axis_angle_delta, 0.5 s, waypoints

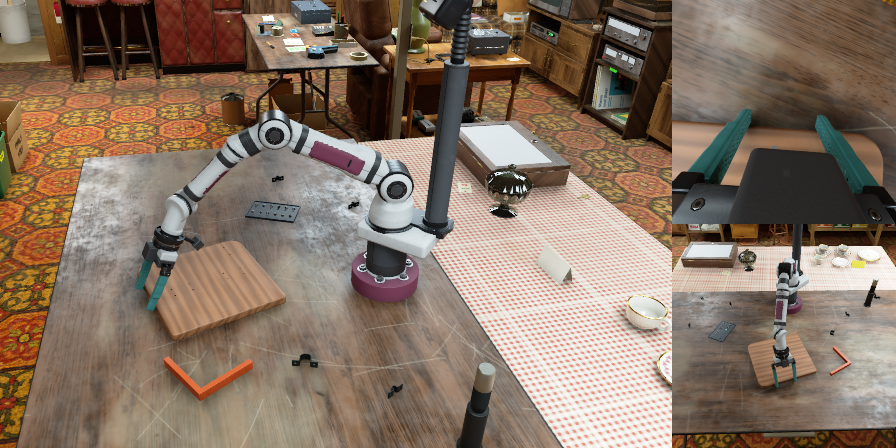R 387 -442 22, 39 -22 -89, -46 -89 1, 80. Camera 1142 506 932, -74 -42 -52, -51 86 3

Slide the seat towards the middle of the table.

position: -3.4 2.5 -0.1; rotation: 0.82 0.53 -0.24 0.8
